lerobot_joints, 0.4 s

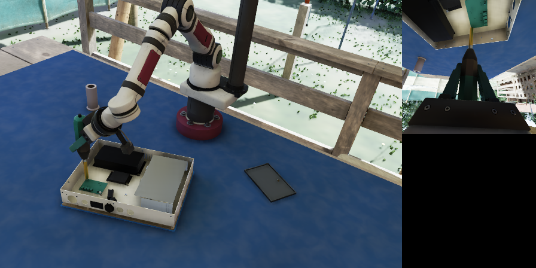R joints -8 44 87 -68 76 101, 460 -100 145, 1 -67 -74, 100 3 -1, 34. Camera 969 546 768, -71 -39 -58, -54 84 9
{"j1.pos": -7.6, "j2.pos": 43.9, "j3.pos": 86.8, "j4.pos": -68.2, "j5.pos": 76.4, "j6.pos": 101.1, "grip.pos": 42}

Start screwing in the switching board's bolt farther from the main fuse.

{"j1.pos": -7.6, "j2.pos": 43.7, "j3.pos": 87.1, "j4.pos": -68.2, "j5.pos": 75.7, "j6.pos": 101.9, "grip.pos": 0}
